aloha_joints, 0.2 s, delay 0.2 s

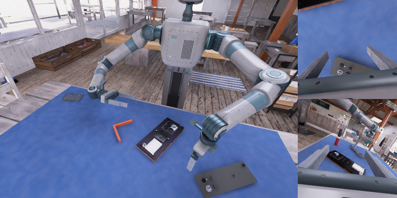R joints 16 54 -30 94 -33 70 -112, 496 -229 184, 0 100 -1, 97 0 26, 115. L joints 83 29 -102 76 -90 75 -73, 683 206 76, -6 0 -100, -87 50 5, 125. Torso joints 738. Base. Camera 1121 57 726, -77 -20 -61, -29 96 4
[1.444, 0.514, -1.787, 1.327, -1.562, 1.313, -1.276, 0.98, 0.277, 0.939, -0.519, 1.633, -0.585, 1.216, -1.951, 0.90, 0.738, 0.000, 0.000, 0.000]

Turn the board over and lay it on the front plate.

[1.438, 0.605, -1.783, 1.188, -1.505, 1.346, -0.888, 0.98, 0.277, 0.938, -0.520, 1.631, -0.585, 1.218, -1.952, 0.90, 0.738, 0.000, 0.000, 0.000]
